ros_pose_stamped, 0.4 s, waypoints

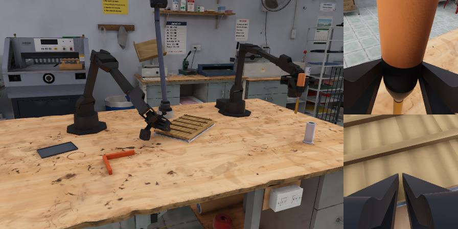R 321 -91 796, -32 67 -67, 90 43 0, 4. L 561 462 1007, 75 -55 -36, -59 -81 1, 30. Camera 1417 -471 1230, -90 33 -29, 34 94 1
right_pose: {position: {x: 0.3212, y: -0.0912, z: 0.7963}, orientation: {x: -0.490, y: -0.772, z: -0.216, w: 0.343}}
right_gripper: {position: 0.0036}
left_pose: {position: {x: 0.5615, y: 0.4624, z: 1.0074}, orientation: {x: 0.785, y: -0.254, z: 0.537, w: 0.177}}
left_gripper: {position: 0.0298}

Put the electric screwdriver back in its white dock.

right_pose: {position: {x: 0.3213, y: -0.0907, z: 0.7963}, orientation: {x: -0.485, y: -0.774, z: -0.216, w: 0.344}}
left_pose: {position: {x: 0.5972, y: 0.5124, z: 0.9995}, orientation: {x: 0.785, y: -0.254, z: 0.537, w: 0.177}}
left_gripper: {position: 0.0201}
